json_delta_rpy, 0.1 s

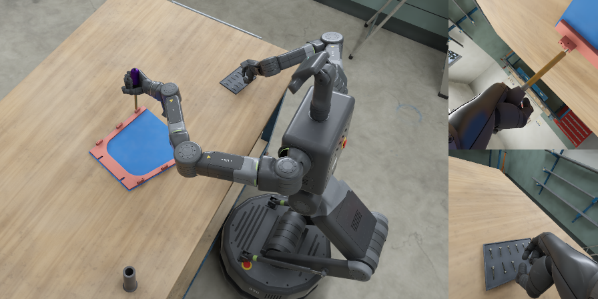R 429 -341 32, 21 12 -97, 58 -81 3, 0, tips 18 36 106, 18 58 108, 6 43 74, -10 40 66, -21 39 60. L 786 84 166, 83 55 -10, -53 83 21, 0, tips 35 -62 103, 20 -35 71, 6 -34 71, -9 -29 68, -20 -28 67. Base. Camera -8 1180 1631, 17 -57 -80, -89 -44 12

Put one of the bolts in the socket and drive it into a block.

{"left": {"position": {"x": 0.1, "y": 0.0, "z": -1.1}}}
